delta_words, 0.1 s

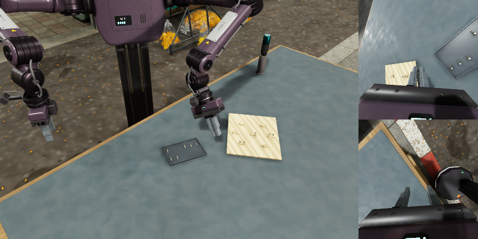R -426 617 686, 0 100 0, -23 0 97, 44. L 133 700 774, 34 81 -48, -79 52 31, 6. Base. Camera 772, 0 64 77, 100 1 0

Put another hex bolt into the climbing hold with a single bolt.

R right 0 L right 25 away 9 tipaway 9 cw 8 tipright 4 close 6 B500500500
